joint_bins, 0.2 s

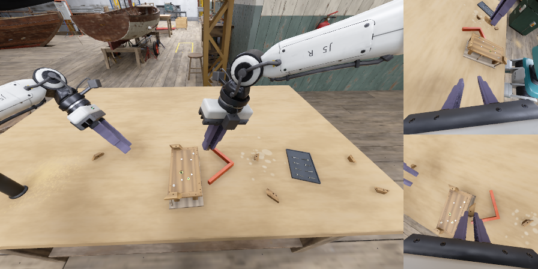R joints 126 21 -128 99 -53 50 42, 474 -38 904, 9 27 -96, 27 -93 -24, 16. L joints 85 52 -84 72 -57 90 -41, 498 248 881, -18 -56 -81, -83 -36 43, 42. Torso joints 278. Base. Camera 153 -3 1252, 73 -2 -68, -3 -100 0

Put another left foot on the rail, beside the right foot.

122 98 126 99 136 147 144 20 134 131 122 124 107 130 134 84 128 128 128 128
